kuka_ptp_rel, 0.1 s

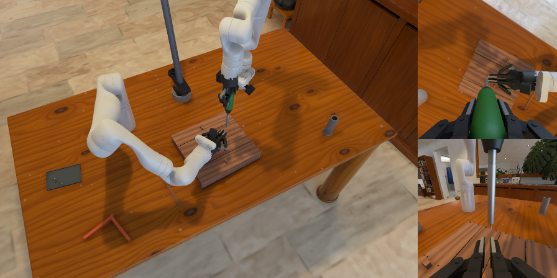R joints -13 71 -40 93 -38 60 137, 402 23 886, -48 84 -25, 87 50 0, 8. L joints 17 19 -31 84 9 78 -79, 389 53 1083, 1 -2 -100, 50 -87 2, 38. Camera 1078 -391 1966, -51 27 -82, 45 89 1

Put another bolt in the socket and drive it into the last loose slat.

R: PTP_REL {A1 -0.33, A2 -1.73, A3 0.66, A4 0.94, A5 0.01, A6 -1.08, A7 -1.06}
R: GRIP(15.0)
L: PTP_REL {A1 -1.89, A2 -1.14, A3 0.31, A4 2.44, A5 -0.66, A6 -1.49, A7 1.97}
L: GRIP(0.0)
